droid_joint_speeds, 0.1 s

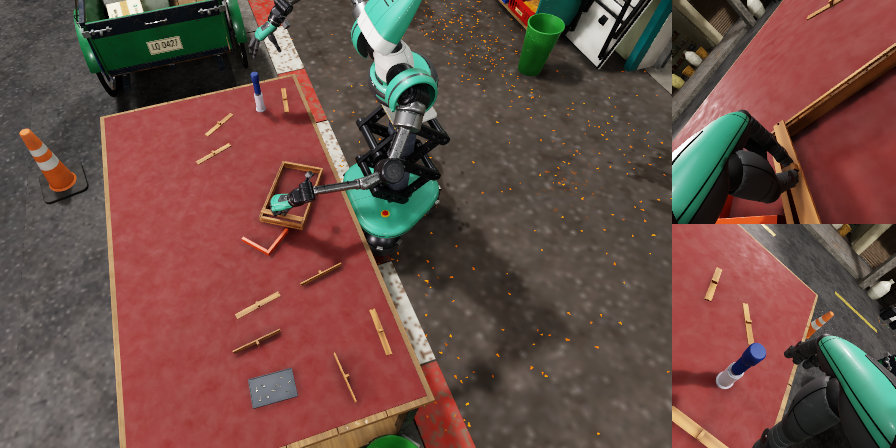R joints 5 110 13 114 93 -57 33, 507 -354 275, 0 0 -100, 100 0 0, 96, tips 15 -12 123, 21 106 124, 4 106 125, -13 107 122, -28 104 102. L joints 50 42 -22 68 70 -63 -36, 648 353 53, 9 -5 -99, -84 53 -10, 0, tips 16 -37 125, 16 -55 126, 6 -44 65, -10 -43 57, -22 -41 52. Torso joints 205. Base. Camera 761 1476 1579, -16 -54 -83, -95 31 -2

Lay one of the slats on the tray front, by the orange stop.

[0.00, 0.00, 0.00, 0.00, 0.00, 0.00, 0.00, 0.00, 0.000, 0.000, 0.000, 0.000, 0.000, 0.000, 0.000, 0.000, 0.000, 0.000, 0.000, 0.000, 0.000, 0.000, 0.000, 0.00, -0.02, 0.00, -0.04, 0.00, 0.02, -0.03, 1.00, 0.000, 0.000, 0.000, 0.000, 0.000, 0.000, 0.000, 0.000, 0.000, 0.000, 0.000, 0.000, 0.000, 0.000, 0.000, 0.000, 0.000, 0.000, 0.00]
